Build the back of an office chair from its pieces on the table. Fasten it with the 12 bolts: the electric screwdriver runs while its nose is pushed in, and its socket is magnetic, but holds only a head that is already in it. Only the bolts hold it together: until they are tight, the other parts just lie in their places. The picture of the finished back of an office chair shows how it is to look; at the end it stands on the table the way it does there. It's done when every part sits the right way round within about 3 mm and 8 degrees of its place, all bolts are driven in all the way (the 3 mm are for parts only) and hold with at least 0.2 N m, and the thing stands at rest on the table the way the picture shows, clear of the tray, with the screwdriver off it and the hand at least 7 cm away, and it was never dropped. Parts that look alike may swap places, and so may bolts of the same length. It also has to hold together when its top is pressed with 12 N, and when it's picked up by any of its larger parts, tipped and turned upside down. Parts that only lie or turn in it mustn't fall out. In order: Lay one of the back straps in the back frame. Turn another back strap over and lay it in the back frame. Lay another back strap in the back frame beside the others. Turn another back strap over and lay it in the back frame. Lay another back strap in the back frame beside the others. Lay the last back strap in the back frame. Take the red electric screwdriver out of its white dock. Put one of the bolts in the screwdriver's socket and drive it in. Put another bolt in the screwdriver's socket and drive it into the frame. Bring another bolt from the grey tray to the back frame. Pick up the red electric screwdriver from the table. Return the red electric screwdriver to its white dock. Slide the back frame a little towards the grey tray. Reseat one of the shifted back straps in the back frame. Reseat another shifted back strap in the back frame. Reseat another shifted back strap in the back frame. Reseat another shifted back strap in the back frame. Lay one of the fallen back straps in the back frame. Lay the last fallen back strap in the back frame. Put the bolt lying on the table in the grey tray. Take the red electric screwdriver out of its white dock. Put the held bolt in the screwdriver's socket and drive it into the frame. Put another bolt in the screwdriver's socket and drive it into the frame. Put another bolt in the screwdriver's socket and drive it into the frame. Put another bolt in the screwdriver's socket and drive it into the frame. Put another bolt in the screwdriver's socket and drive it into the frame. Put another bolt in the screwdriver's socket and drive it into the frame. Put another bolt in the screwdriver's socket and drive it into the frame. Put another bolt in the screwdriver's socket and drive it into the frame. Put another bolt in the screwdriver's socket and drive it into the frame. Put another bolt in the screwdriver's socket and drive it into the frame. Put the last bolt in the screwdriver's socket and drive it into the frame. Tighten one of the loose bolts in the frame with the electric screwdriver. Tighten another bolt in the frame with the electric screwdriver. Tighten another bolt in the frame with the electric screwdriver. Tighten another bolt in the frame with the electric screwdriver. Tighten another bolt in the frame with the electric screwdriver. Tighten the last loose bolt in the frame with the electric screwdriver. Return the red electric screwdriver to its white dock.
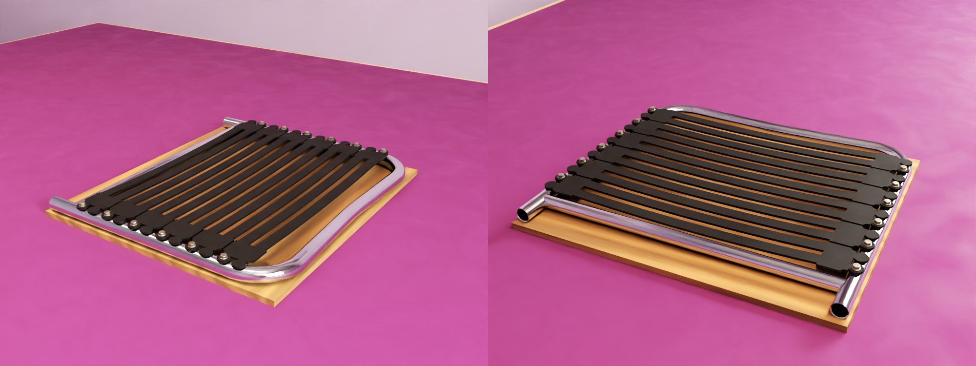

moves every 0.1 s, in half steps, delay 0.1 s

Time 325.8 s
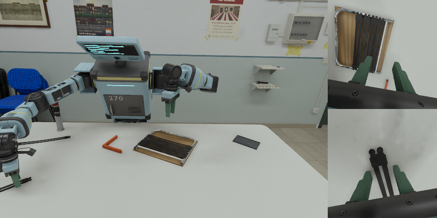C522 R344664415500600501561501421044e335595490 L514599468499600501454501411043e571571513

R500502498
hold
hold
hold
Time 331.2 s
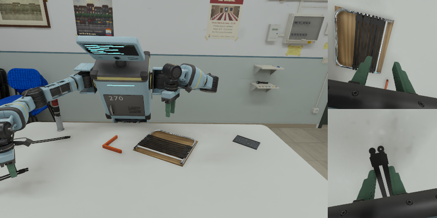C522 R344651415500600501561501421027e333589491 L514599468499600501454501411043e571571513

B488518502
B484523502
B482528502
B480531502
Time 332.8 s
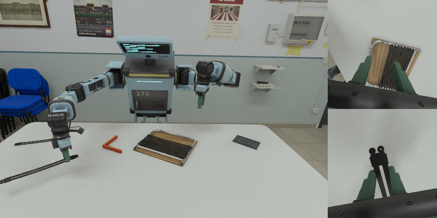C522 R389650440500600501563501422027e376589516 L558599498499600501456500410043e614571544

hold
hold
hold
hold
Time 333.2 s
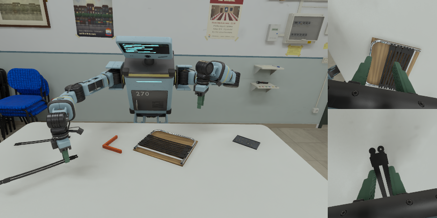C522 R389650440500600501563500422027e376589516 L558599498499600501456501410043e613571544

hold
hold
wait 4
R506500504500496500500
R515500511500492500500
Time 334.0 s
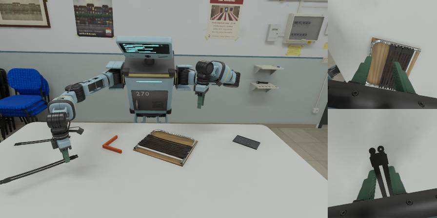C522 R389650440500600501563500422027e376589516 L558599498499600501456501410043e613571544

R528498524498484500500
R543496537498476500500
R558498548498468502500
R568500553500462502500
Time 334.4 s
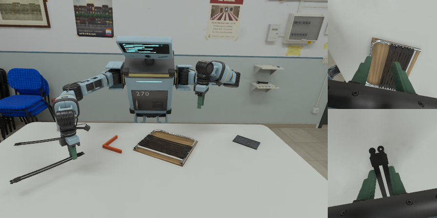C522 R397650447500600499574500432027e371589519 L558599498499600501456501410043e613571544

R573502558500458502500
R575500560498456500500
R575500562498456500500
R576498566500456502500
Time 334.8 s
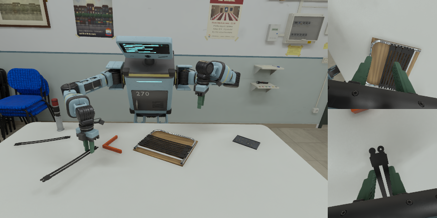C522 R413650460499600497591500459027e367590522 L558599498499600501456501410043e613571544

R576498568500458504500
R580498566498458502500
R579498564498456502500
R577498564500456504500
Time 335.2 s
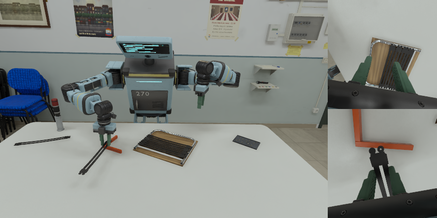C522 R430650475497600495600502492027e367590522 L558599498499600501456501410043e613571544

R577500564500458504500e530496478
R575502562500458504500
R575502562500456504500
R575500558498458504500
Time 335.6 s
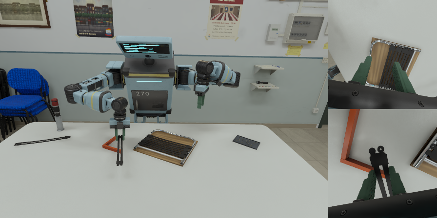C522 R446650490496600494597506525027e374590517 L558599498499600501456501410043e613570544

R577500558498458504500
R581502560500458504500
R581504562500458504500
R577504562500458504500
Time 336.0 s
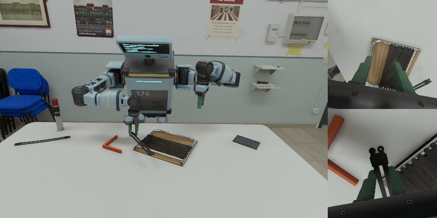C522 R463650503495600492583509555027e387592511 L558599498499600501456501410043e613570544

R577500562500456506500
R579496562500458506500
R575496558500462504500
R562500551500466504500
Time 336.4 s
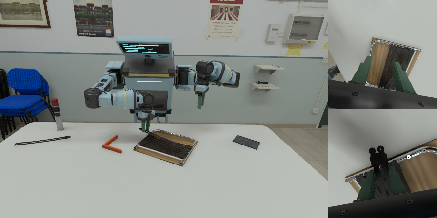C522 R480650517493599490561512578027e406592506 L558599498499600501456501410043e613570544

R547502540500474504500
R532500528500482502500
R517498515500490500500
hold
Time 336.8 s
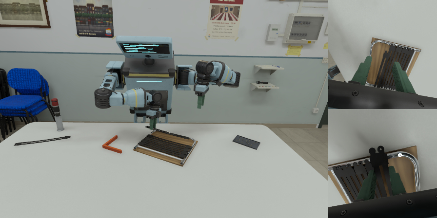C522 R489650525493599489545513588027e420592505 L558599498499600501456501410043e613570544

R500500500
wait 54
R500502500
R504506496
R507514493
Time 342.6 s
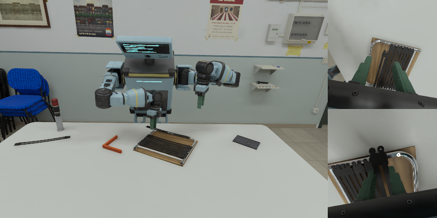C522 R490650525493599488545513588027e421592505 L558599498499600501456501410043e613570544

R513522491500498502500
R517526487
R519530486
R517530487500498500500
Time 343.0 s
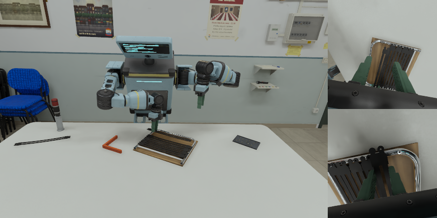C522 R492654523492599489544514589027e423594505 L558599498499600501456501410043e613570544

R511524491
R508516495
R502510498
R500506500500500502500
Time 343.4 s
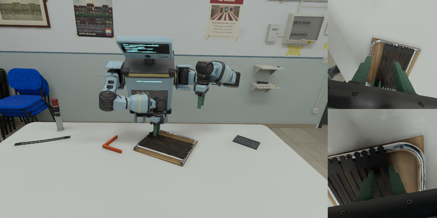C522 R495660521493599489543514589027e425597506 L558599498499600501456501410043e613570544

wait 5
R500504500
R502500500
R504500500
hold
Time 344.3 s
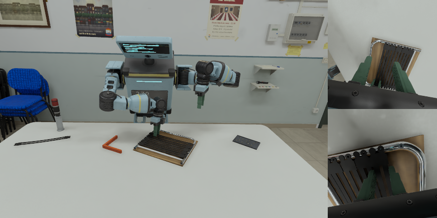C522 R495660521492599488543514589027e426597506 L558599498499600501456501410043e613570544

hold
hold
hold
hold
R500502500
R500504500
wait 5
R500504500500500502514
R500504500500500502506
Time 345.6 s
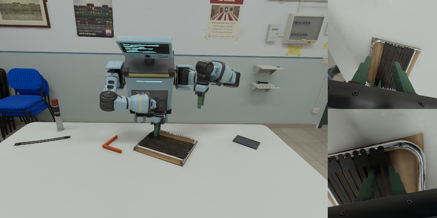C522 R496660521492599488543514589027e426597506 L558599498499600501456501410043e613570544

hold
hold
hold
hold
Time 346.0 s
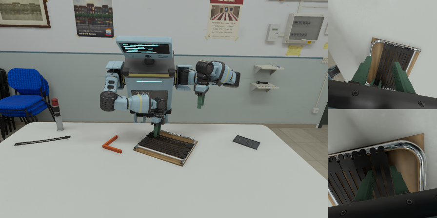C522 R496660521491599488543514589033e427597506 L558599498499600501456501410043e613570544

hold
hold
hold
hold
